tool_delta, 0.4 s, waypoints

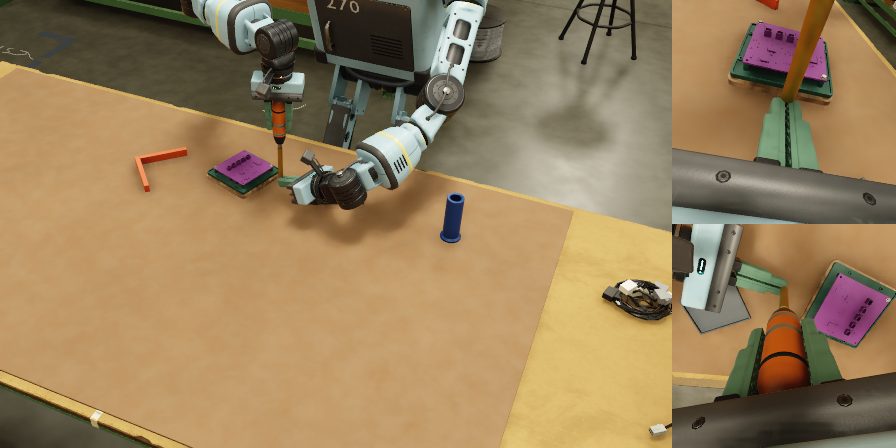R -114 951 1500, -1 100 0, -100 -1 7, 31. L -106 1107 1492, -70 36 61, 65 0 76, 2. Base. Camera 1161, 1 64 77, 100 -2 0

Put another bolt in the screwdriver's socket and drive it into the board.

R500500499500500499469 L500500500500500500498
